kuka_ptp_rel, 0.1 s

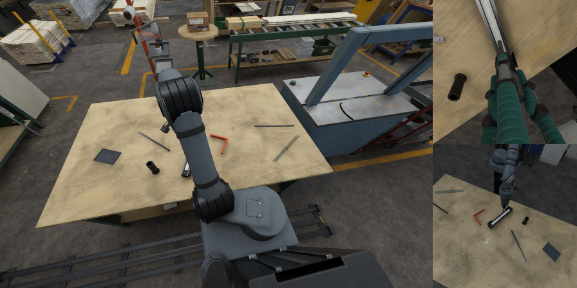R joints -70 57 31 93 -19 67 -8, 484 236 246, -3 -1 -100, 5 -100 1, 31. Torso joints 797. Base. Camera 10 156 859, 55 -10 -83, -18 -98 0

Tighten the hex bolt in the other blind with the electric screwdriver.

PTP_REL {A1 3.60, A2 -2.71, A3 1.88, A4 -4.20, A5 -0.98, A6 2.83, A7 -1.83}
GRIP(0.0)
